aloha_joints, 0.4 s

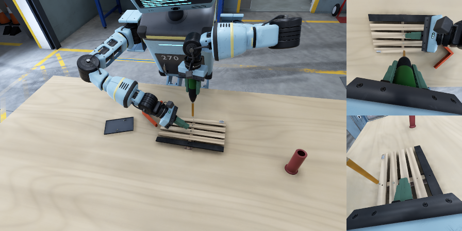R joints 117 22 -112 104 98 -14 159, 450 96 52, 0 81 -58, 100 0 0, 0. L joints 148 36 -100 127 111 -82 74, 376 117 210, 1 -1 -100, -23 -97 0, 37. Torso joints 354. Base. Camera 1078 236 767, -68 -21 -70, -23 97 -7
[2.575, 0.622, -1.752, 2.208, 1.930, -1.425, 1.295, 0.33, 2.040, 0.389, -1.956, 1.813, 1.716, -0.252, 2.773, 0.00, 0.354, 0.000, 0.000, 0.000]

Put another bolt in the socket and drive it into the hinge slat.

[2.573, 0.624, -1.755, 2.210, 1.926, -1.431, 1.295, 0.00, 2.018, 0.353, -1.964, 1.776, 1.701, -0.244, 2.781, 0.00, 0.354, 0.000, 0.000, 0.000]
